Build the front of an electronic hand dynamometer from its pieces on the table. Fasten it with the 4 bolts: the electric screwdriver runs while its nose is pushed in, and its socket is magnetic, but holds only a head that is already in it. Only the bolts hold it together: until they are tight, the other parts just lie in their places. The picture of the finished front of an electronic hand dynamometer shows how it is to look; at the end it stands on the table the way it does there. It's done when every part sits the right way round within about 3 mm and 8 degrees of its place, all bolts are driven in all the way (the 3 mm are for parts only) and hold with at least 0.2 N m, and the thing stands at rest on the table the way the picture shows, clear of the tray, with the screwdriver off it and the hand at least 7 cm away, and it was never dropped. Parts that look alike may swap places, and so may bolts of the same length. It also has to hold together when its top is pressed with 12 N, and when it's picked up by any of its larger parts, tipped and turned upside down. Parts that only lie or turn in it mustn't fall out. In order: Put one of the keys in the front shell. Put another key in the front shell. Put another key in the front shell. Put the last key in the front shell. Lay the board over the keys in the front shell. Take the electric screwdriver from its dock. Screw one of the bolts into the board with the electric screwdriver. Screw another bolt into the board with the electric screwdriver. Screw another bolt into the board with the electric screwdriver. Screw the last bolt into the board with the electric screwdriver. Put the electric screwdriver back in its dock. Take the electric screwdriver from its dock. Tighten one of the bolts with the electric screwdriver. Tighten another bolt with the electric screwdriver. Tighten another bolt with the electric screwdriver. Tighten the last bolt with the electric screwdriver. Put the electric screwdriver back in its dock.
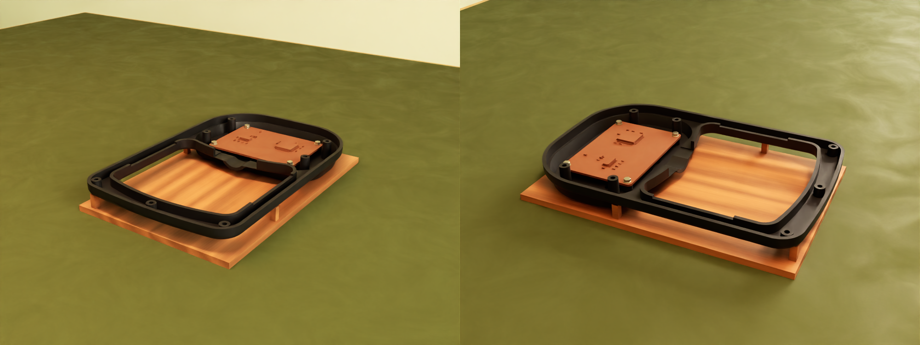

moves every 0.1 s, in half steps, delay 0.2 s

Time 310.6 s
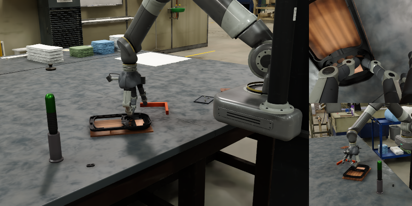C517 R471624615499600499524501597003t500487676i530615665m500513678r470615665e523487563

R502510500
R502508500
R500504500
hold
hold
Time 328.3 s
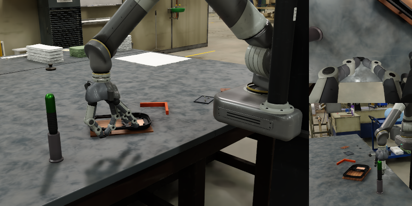C517 R453615542498600499576502564004t500487675i530616664m500515678r470616664e525482516

R523500589500464498500
R524500593500464500500
R527500594500464500500
R527500594502462500500
R527498594502462500500
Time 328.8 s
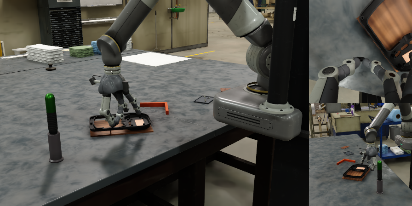C517 R460615567499600499549502587004t500487675i530616664m500515678r470616664e526479532

R526500593500464500500
R524506593500464500500
R521512586500466500500
R518514572502472500500
R513514559502478500500
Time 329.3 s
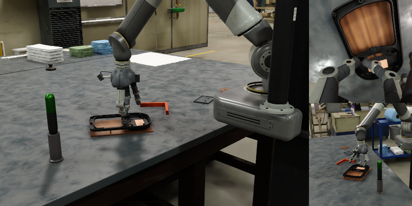C517 R467616593499600499514501599004t500487675i530616664m500515678r470616664e526480549

R510516545500482500500
R508514529500488500500
R505508513
R503504503
R500502500500500502500
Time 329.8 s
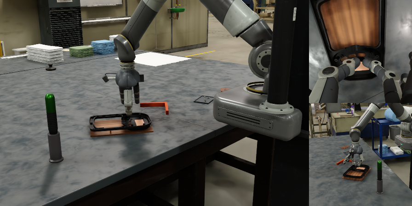C517 R470620606500600499497501600004t500487675i530616664m500515678r470616664e525484559

hold
hold
hold
hold
hold
hold
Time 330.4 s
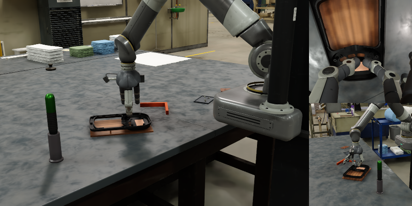C517 R470620606499600499497501600004t500487675i530616664m500515678r470616664e526484560

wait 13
R500502500
R500504500
R500508502500498500500
R500512502
R500514502
R500514500
R500512500
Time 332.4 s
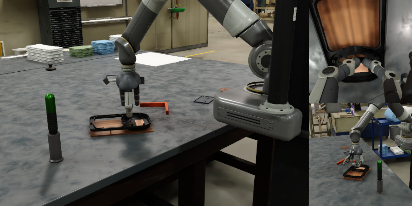C517 R470623607499600499496501600004t500487675i530616664m500515678r470616664e525485560

R500512500
R500510502
R502506502
R502504500
hold
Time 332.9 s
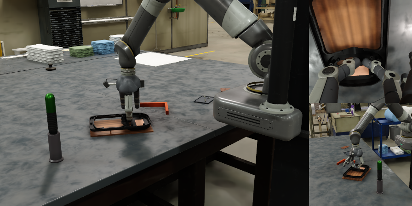C517 R470626607499600499496501600004t500487675i530616664m500515678r470616664e523486561

hold
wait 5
R502502502
R502506502
R500506502
R500504500
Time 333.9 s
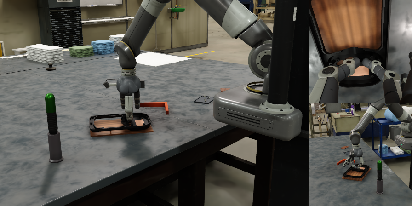C517 R471627607499600499496501600004t500487675i530616664m500515678r470616664e523487562

hold
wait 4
Rt500499500i500502499r500502499
Rt500497500i500506495m500500501r500506495
R500496500t500496500i500508493r500508493
R500492500t500496500i500507494r500507494
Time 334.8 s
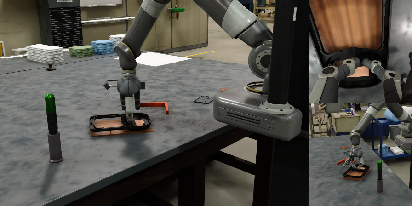C517 R471627607499600499496501600004t500487675i530616664m500514678r470616664e523487562

R500488500
R500484500
R500480500
R502478500
R502480500
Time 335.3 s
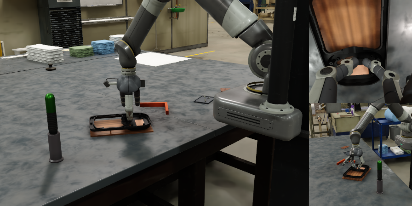C517 R471625607499600499496501600008t500483676i530625656m500515678r470625656e524486561

R500484500
hold
hold
hold
hold
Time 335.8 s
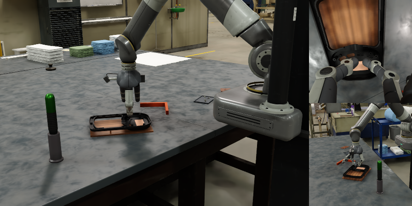C517 R471620607499600499496501600009t500483676i530625656m500515678r470625656e526484560

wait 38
R505496503t500497500m500503499
R514490509
R528484516m500503500
R544482523t500499500
R558480530
R570480538
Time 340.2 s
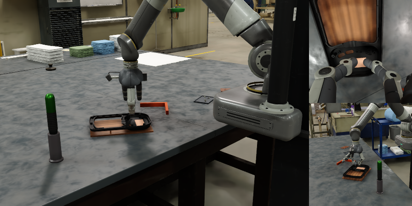C517 R474619609499600499496501600013t500480676i530625656m500517678r470625656e528482561

R579484542
R584494547500500498500
R584500549500498498500
R587502551
R589500550
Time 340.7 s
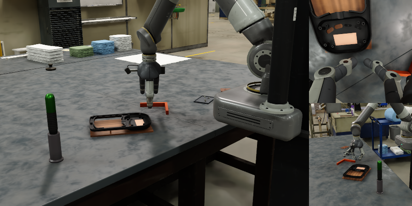C517 R494614619499600499496501600014t500480676i530625656m500518678r470625656e538476565

R590498548
R589496550
R587498551
R585498551
R587500551
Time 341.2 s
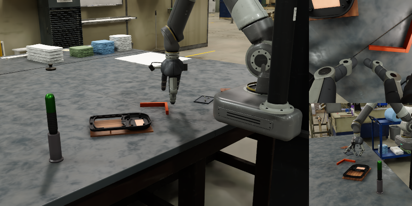C517 R519614633499600499495501600014t500480676i530625656m500518678r470625656e548473573

R588500548500498498500
R586500547
R586500547500500500500
R588500546
R590500546
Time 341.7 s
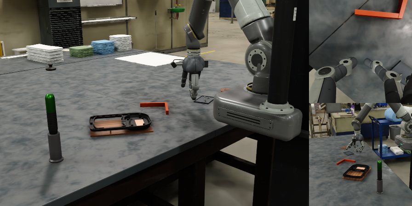C517 R543614647500600499494501600014t500480676i530625656m500518678r470625656e557474581

R588496546
R586496547500500500500
R586498547
R588498548500498498500
R588496548
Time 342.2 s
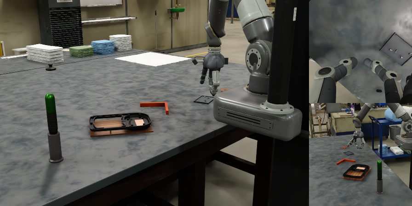C517 R567614660499600498494502600014t500480676i530625656m500518678r470625656e567476590

R588498548500500500500
R589500550
R588504548
R584510547
R579518542
